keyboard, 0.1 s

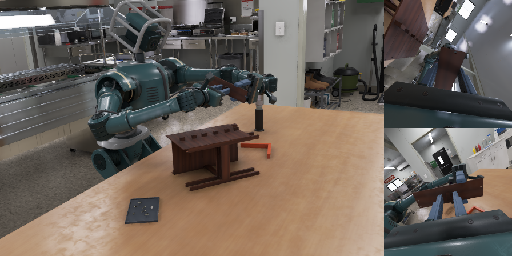R 100 293 1418, 63 0 77, 74 30 -60, 24. L 147 304 1419, -73 -3 -68, 23 -95 -21, 48. Base. Camera 595, -2 29 96, 100 5 0

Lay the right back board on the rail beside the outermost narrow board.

R> d2 w2 L> x10
